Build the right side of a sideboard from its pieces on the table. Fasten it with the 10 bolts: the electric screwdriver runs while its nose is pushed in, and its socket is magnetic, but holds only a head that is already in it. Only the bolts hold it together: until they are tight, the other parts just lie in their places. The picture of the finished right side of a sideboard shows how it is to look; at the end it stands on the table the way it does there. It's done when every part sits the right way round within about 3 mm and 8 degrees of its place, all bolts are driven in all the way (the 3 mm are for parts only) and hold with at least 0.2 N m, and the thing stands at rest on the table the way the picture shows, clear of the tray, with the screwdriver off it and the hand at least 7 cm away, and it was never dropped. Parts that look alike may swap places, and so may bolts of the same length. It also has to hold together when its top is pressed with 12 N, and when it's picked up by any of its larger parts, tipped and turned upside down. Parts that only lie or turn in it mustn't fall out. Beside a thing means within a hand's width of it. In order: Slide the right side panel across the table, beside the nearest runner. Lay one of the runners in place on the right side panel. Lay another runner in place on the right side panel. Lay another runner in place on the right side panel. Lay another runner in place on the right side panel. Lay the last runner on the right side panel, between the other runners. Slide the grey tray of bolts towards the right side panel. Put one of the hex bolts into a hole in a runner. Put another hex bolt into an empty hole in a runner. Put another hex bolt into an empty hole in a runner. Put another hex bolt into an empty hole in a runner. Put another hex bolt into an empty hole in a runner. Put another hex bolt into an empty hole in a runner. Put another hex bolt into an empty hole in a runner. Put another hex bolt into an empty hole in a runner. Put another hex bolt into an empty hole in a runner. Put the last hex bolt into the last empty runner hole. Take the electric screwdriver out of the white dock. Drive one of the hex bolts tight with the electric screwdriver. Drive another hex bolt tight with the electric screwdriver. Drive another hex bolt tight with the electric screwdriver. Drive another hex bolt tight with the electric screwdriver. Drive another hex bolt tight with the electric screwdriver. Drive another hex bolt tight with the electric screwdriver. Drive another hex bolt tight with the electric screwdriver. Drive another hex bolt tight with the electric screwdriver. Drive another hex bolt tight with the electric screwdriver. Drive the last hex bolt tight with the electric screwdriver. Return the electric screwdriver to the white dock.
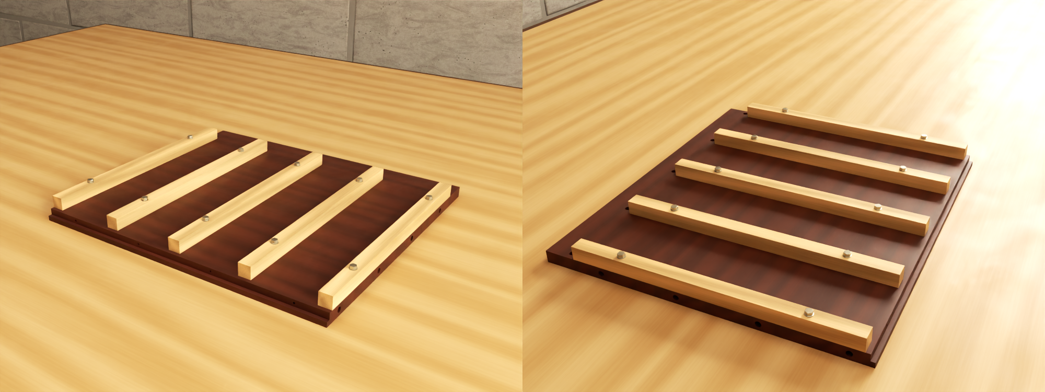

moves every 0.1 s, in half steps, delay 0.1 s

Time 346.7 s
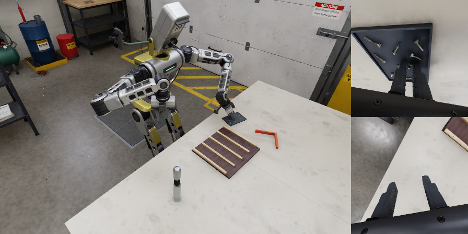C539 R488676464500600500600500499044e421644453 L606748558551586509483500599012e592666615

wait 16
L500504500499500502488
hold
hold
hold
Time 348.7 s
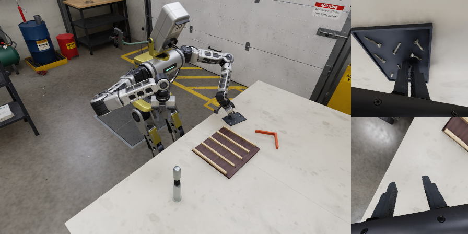C539 R488676464500600500600500499044e421644453 L605748558550586508483500599006e592666615

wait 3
L500492500
L500476500
L498450492497498501500
L493432478494496501500
L481442452481490504500
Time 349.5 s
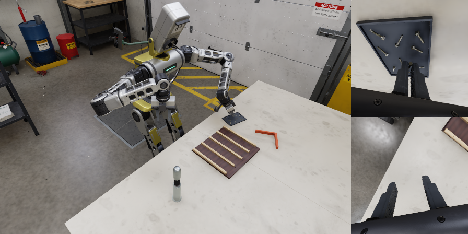C539 R488676464500600500600500499044e421644453 L605742557550586508483501598006e592664616

L468468421463480509500
L462488405455476514500
L461498403456476516500
L461500403456476519500e499518461
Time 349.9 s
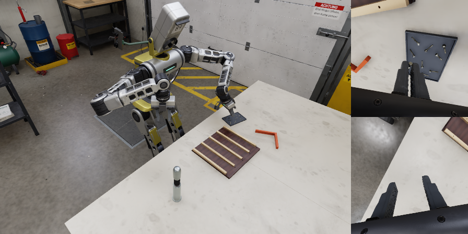C539 R488676464500600500600500499044e421644453 L599734542545589493470522593006e593664612

L460496401458476520500
L460494401458476523500
L459492403460476524500
L460492404461476527500
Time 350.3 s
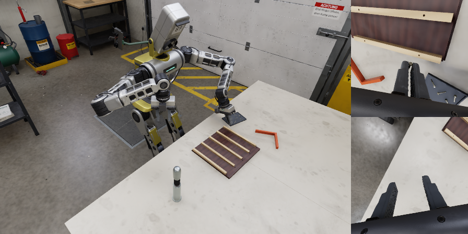C539 R488676464500600500600500499044e421645453 L590733517533589469446545571006e591670601

L460492404462476528500
L461492407464478529500
L461492407465478532500
L461492407467478536500
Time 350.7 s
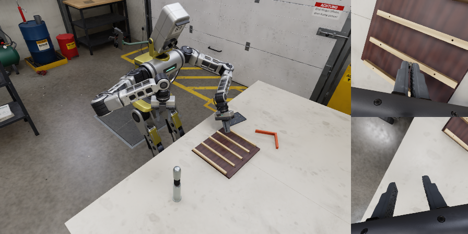C539 R488676464500600500600500499044e421645453 L582732499523585452427548549006e589676594

L462492405469480537500
L462492405469482537500
L460492404470482538500e465530451
L462494405472482542500
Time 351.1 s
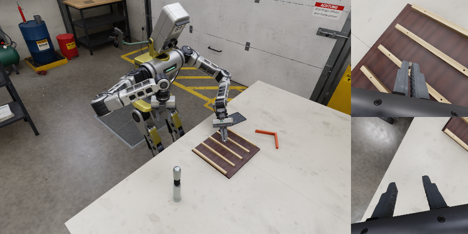C539 R488676464500600500600500499044e421645453 L573730475509574433408532523006e581685581

L462498408473484544500
L468510421477488535500
L474526437487494520500
L484534458494498508500
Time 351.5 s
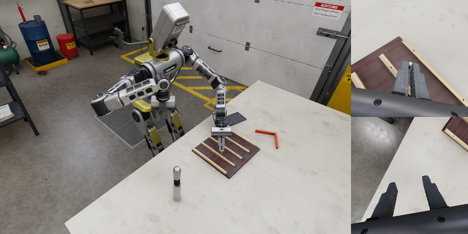C539 R488676464500600500600500499044e421645453 L566730458498562422401509510006e574690573

L493534474
L499524487
hold
hold
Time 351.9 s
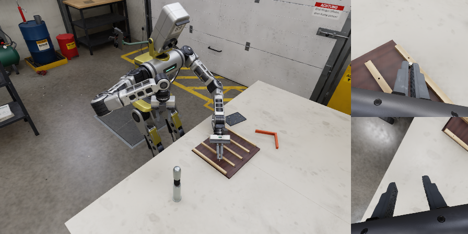C539 R488676464500600500600500499044e421645453 L564736451496560420401505509006e568692567

hold
hold
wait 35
L500502493
L498502482
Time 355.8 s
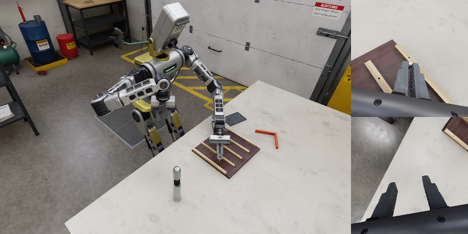C539 R488676464500600500600500499044e421645453 L564737451496560420401506509006e568692566

L498506470
L500510464
L500514471
L501514484
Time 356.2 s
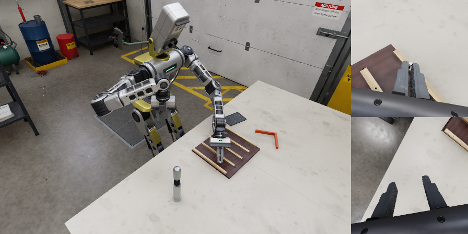C539 R488676464500600500600500499044e421645453 L564738446496561421401505510006e564690560

L502510494
hold
L500502500
hold
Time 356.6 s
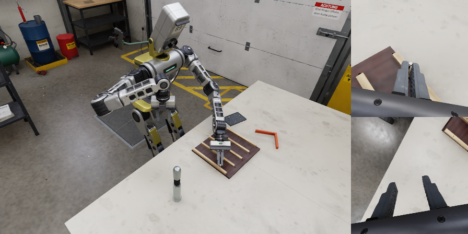C539 R488676464500600500600500499044e421645453 L564740444496560420401506510006e561690557

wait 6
L500502500
L498502499
L497504498
L498504499
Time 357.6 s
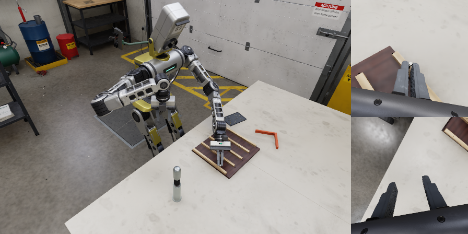C539 R488676464500600500600500499044e421645453 L563740443496560420401505510006e560690557

L500504500
hold
L498502499
L498504499
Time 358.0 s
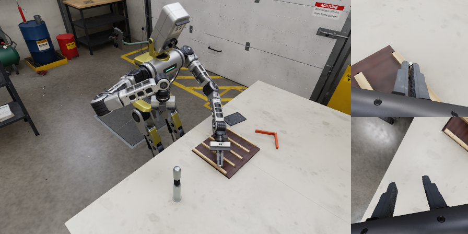C539 R488676464500600500600500499044e421645453 L563741443496560420401506510006e560690557

L500504500
L500502500
hold
hold
hold
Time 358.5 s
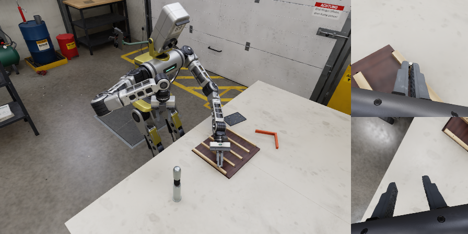C539 R488676464500600500600500499044e421645453 L563742443496560420401505510006e559690556

L500500500
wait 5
L500500500500500500514
L500500500500500500508
hold
hold
hold
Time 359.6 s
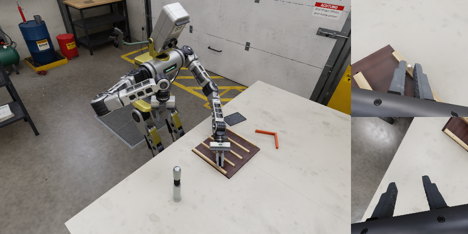C539 R488676464500600500600500499044e421645453 L563742443496560420401505510014e559690556

L500498500
L500496500
hold
hold
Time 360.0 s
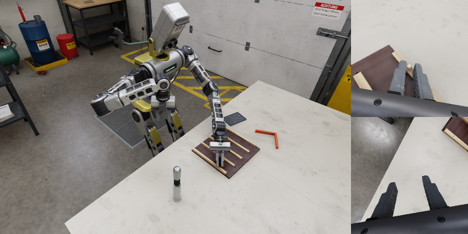C539 R488676464500600500600500499044e421645453 L563741443496560420401505510014e560690557

hold
hold
hold
hold
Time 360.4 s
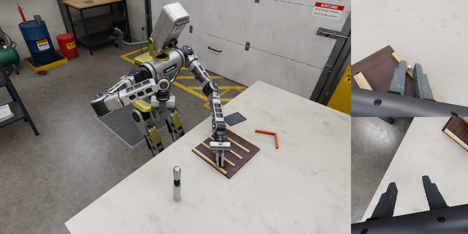C539 R488676464500600500600500499044e421645453 L563741443496560420401506510014e560690557

hold
hold
hold
hold
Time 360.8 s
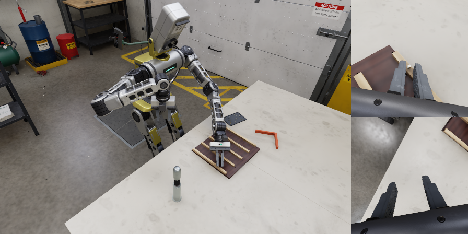C539 R488676464500600500600500499044e421645453 L563741443496560420401505510014e560690557

hold
hold
hold
hold
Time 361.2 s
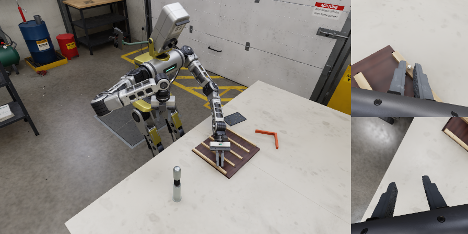C539 R488676464500600500600500499044e421645453 L563741443496560420401505510014e560690557

hold
hold
hold
hold
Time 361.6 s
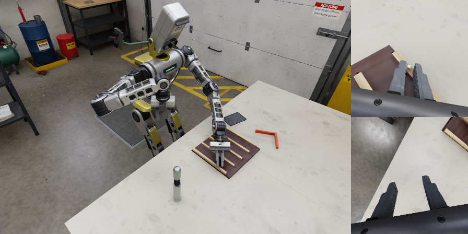C539 R488676464500600500600500499044e421645453 L563741443496560420401505510014e560690557

hold
hold
hold
hold
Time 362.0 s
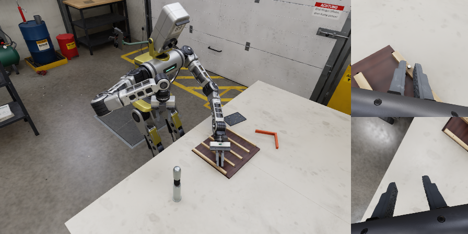C539 R488676464500600500600500499044e421645453 L563741443496560420401505510014e560690557

hold
hold
hold
hold
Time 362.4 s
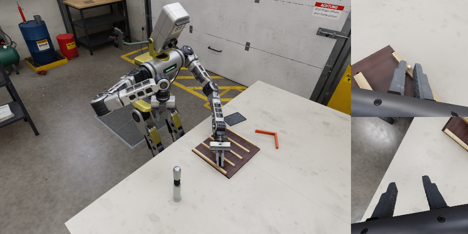C539 R488676464500600500600500499044e421645453 L563741443496560420401505510014e560690557

hold
hold
hold
hold
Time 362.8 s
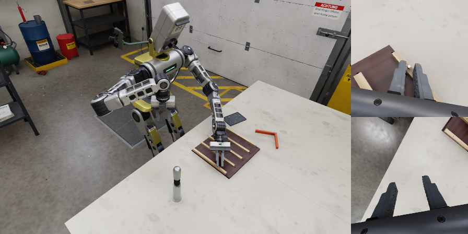C539 R488676464500600500600500499044e421645453 L563741443496560420401505510014e560690557

hold
hold
hold
hold
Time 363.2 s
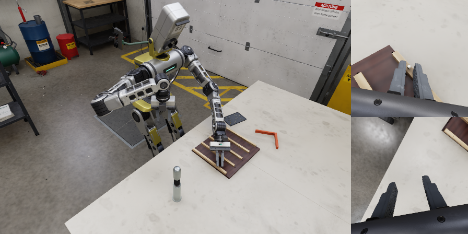C539 R488676464500600500600500499044e421645453 L563741443496560420401505510014e560690557

hold
hold
hold
hold
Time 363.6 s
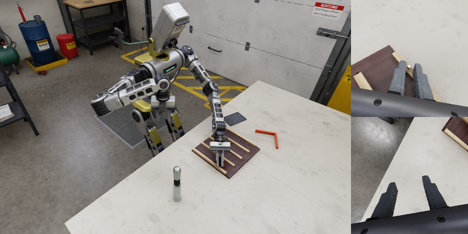C539 R488676464500600500600500499044e421645453 L563741443496560420401505510014e560690557

hold
hold
hold
hold
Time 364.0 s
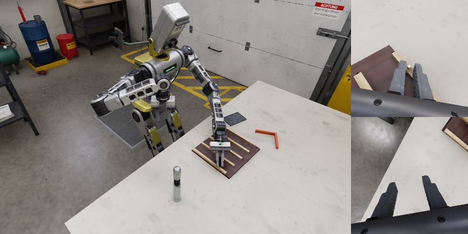C539 R488676464500600500600500499044e421645453 L563741443496560420401505510014e560690557

hold
hold
hold
hold
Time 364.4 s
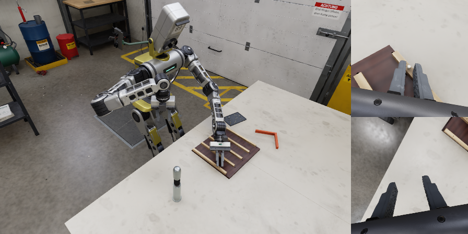C539 R488676464500600500600500499044e421645453 L563741443496560420401505510014e560690557

hold
hold
hold
hold
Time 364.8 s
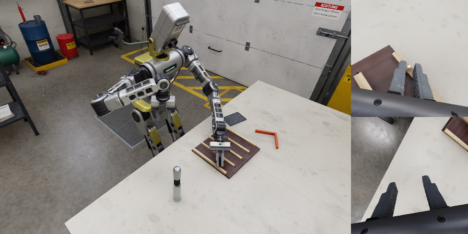C539 R488676464500600500600500499044e421645453 L563741443496560420401505510014e560690557

hold
hold
hold
hold
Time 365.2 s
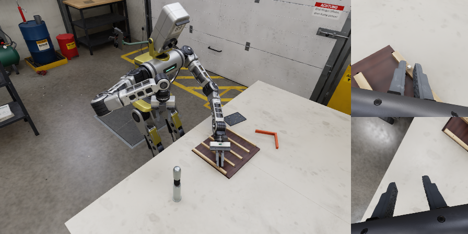C539 R488676464500600500600500499044e421645453 L563741443496560420401505510014e560690557

hold
L500496500
L501482503
L504466512501496506503
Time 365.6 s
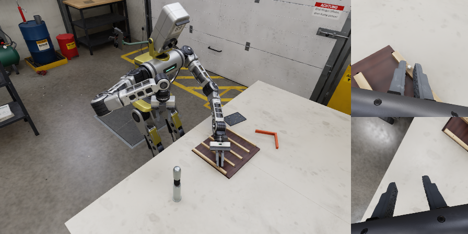C539 R488676464500600500600500499044e421645453 L563741443496560420401505510014e560690557

L511454531505488515500
L516454552507478529495
L525470571511464548500
L529490586514452562500
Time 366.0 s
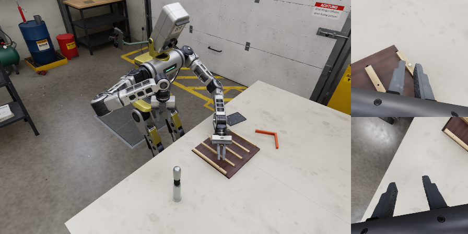C539 R488676464500600500600500499044e421645453 L565732450496562422400494500012e568690564

L532498593516446566500
L533500591516446566500
L534500590517444564500e521516574
L533502591519442563500
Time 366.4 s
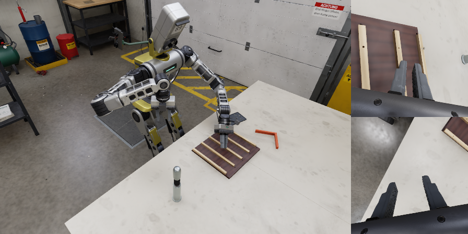C539 R488676464500600500600500499044e421645453 L573731472495569427426448457012e576696586

L534502594519442563500
L534504594520440561500
L535504592519438558500
L535504592519438558500
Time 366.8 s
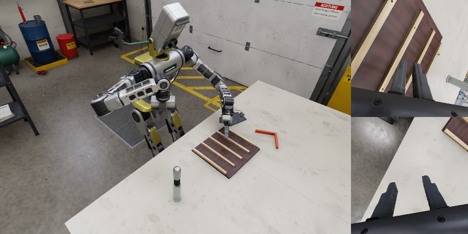C539 R488676464500600500600500499044e421645453 L579731490494574433474434429012e577698598

L534504594519438555500
L532502593520436554500
L534502594520434554500
L535502592521432552500
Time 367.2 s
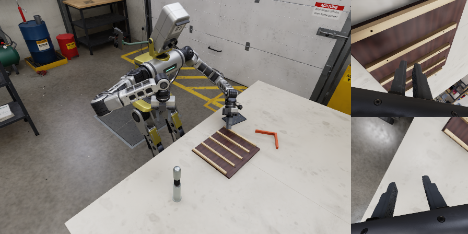C539 R488676464500600500600500499044e421645453 L586731510492580440536446424012e577699613

L535502592520432549500
L534506590519432548500
L530512585520430547500
L525520571518436541500
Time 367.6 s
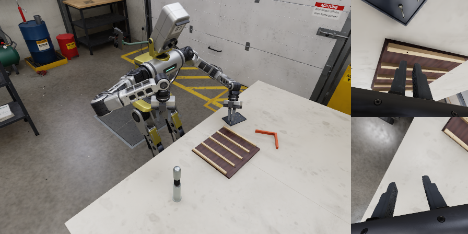C539 R488676464500600500600500499044e421645453 L594731530491584447585478451012e575696627

L519532551512460525500
L513544530507482512500
L507544514
L501534506
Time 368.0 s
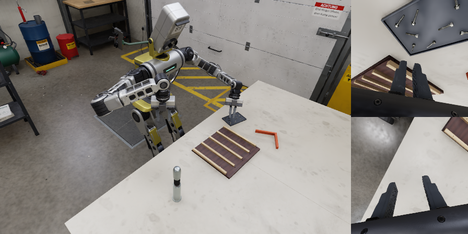C539 R488676464500600500600500499044e421645453 L598738542490587452598501481012e573695634

hold
L500504500
hold
hold
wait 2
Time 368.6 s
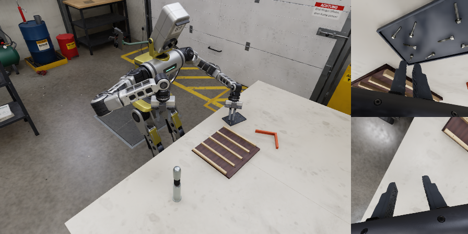C539 R488676464500600500600500499044e421645453 L598742543490587452598501481012e572696634

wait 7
L499506497500496500500
L501514496500494500500
L499518497500496500500
L500518500
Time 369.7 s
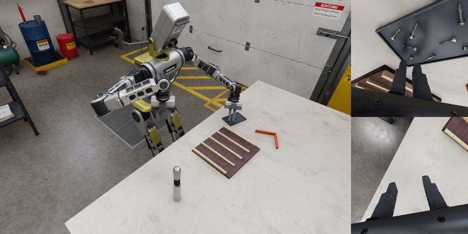C539 R488676464500600500600500499044e421645453 L598745542491587452599501484012e571697634

L499514502
L499510502
L500508500
L501508498
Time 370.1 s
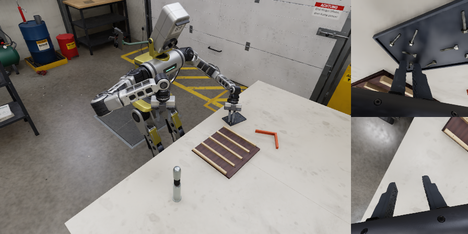C539 R488676464500600500600500499044e421645453 L598747543491587452599501484012e571698634

hold
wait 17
L500502500500498500488
hold
L500502500500500500500
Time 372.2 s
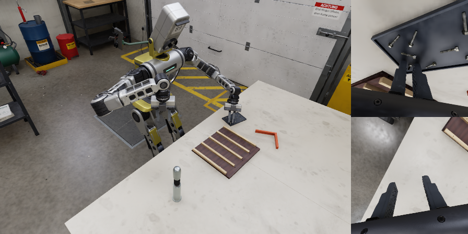C539 R488676464500600500600500499044e421645453 L598748543492587452599501485006e571698634

hold
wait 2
L500500500
L500486500
L498468499
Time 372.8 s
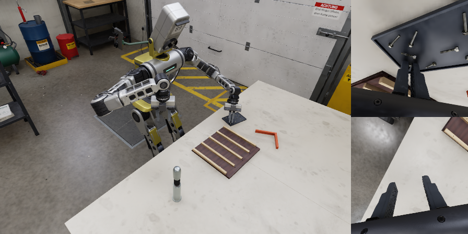C539 R488676464500600500600500499044e421645453 L598747543492587452599501485006e571698634

L498448492499504497500
L495436482497512493500
L491448463490538482500
L488468446484566466500
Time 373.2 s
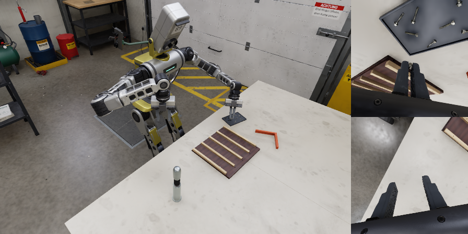C539 R488676464500600500600500499044e421645453 L597736540492587451597496477006e573696633

L485484435478578457500
L482492429478580454500
L481496427477578451500
L484496427475576450500
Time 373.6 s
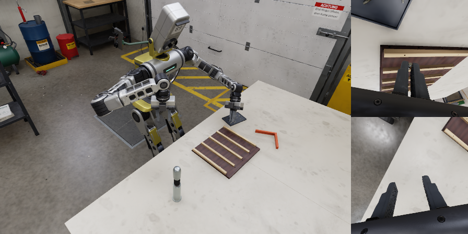C539 R488676464500600500600500499044e421645453 L594733525488582444562463431006e576697624

L484496427474576449500
L482494426475576447500
L482492426474574445500
L482490426473572444500
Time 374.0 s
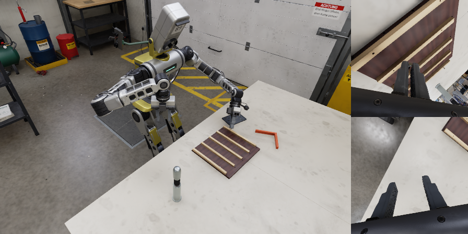C539 R488676464500600500600500499044e421645453 L590732509484577438497437423006e578698613

L482492426471570442500
L482492426469568441500
L482492426470568440500
L482492426469566439500
